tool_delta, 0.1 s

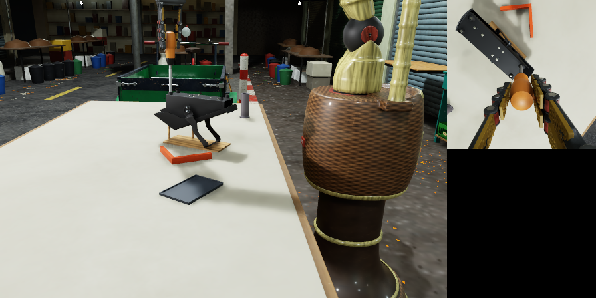R -178 49 1279, -5 100 2, -93 -3 -38, 36. Base. Camera 400, 0 31 95, 100 -1 0

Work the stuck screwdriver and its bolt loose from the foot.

R500500497499500500484 B500500500
